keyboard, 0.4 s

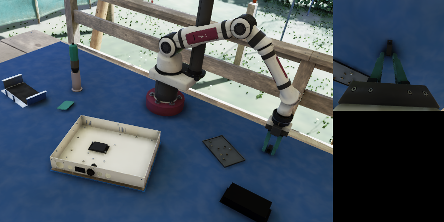R 465 754 844, -1 100 -1, 85 0 -53, 24. Camera 768, 6 58 81, 100 -9 0

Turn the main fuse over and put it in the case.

> d7 r23 w11 z12
